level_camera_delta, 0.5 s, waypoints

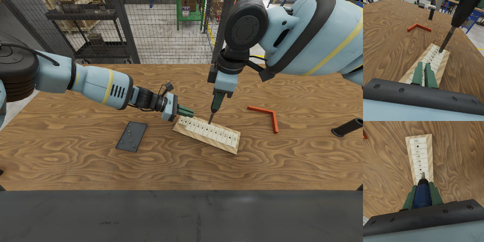R 117 290 281, -1 100 0, -28 0 -96, 28. L 40 416 331, 90 43 -3, -3 -1 -100, 7. Base. Head 0 55. Camera 1267, 0 82 57, 100 0 0

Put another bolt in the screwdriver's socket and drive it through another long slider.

R557548490500501499472 L507524513491440535499 B500500500
